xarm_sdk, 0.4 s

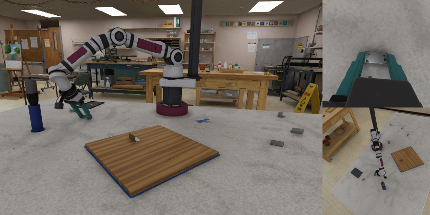R 223 -379 15, -54 6 -84, 13 99 -1, 41. Camera 1015 151 295, -95 -20 -26, -21 98 2
arm.set_servo_cartesian([223.3, -379.1, 15.0, -179.5, -32.7, 172.4])
arm.set_gripper_position(433)

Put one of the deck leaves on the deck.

arm.set_servo_cartesian([223.3, -378.9, 16.9, -179.7, -32.8, 172.5])
arm.set_gripper_position(391)
